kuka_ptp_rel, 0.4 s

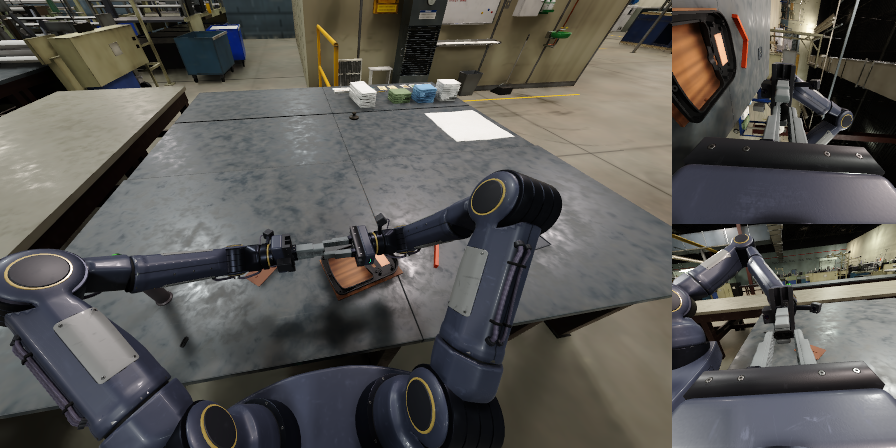R joints 11 40 -1 109 70 80 32, 432 -50 188, 0 100 0, 100 0 -1, 29. L joints 31 51 40 111 59 48 -51, 431 -28 192, 0 -100 0, 0 0 100, 10. Torso joints 430. Base. Head -9 46. Camera 53 -13 685, 68 -11 -72, -16 -99 0

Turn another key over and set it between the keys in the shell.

R: PTP_REL {A1 -0.04, A2 -0.05, A3 0.01, A4 0.02, A5 0.00, A6 -0.01, A7 0.12}
R: GRIP(23.7)
L: PTP_REL {A1 0.05, A2 -0.07, A3 0.03, A4 0.01, A5 0.05, A6 0.04, A7 0.09}
L: GRIP(25.4)
